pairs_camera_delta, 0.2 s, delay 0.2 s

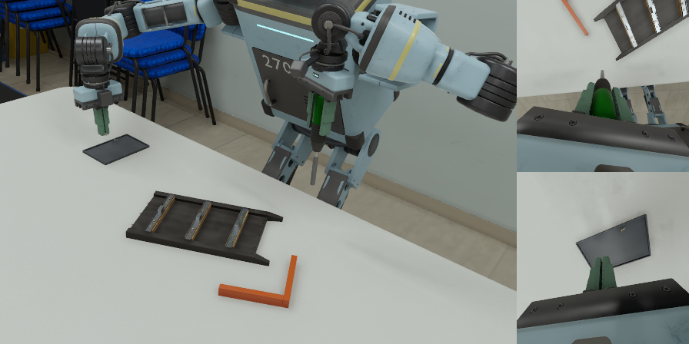R -405 -110 1402, 0 89 45, 74 -31 60, 2. L 120 -93 1064, -7 86 50, -53 -46 71, 31. Base. Camera 1461, 8 -86 -50

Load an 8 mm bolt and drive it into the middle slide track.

R: position x=+88 y=-1 z=-39 rotation rx=-21.2 ry=+7.8 rz=-24.5 grip=-2 | L: position x=-80 y=-36 z=+42 rotation rx=+0.1 ry=+0.0 rz=+0.1 grip=-31
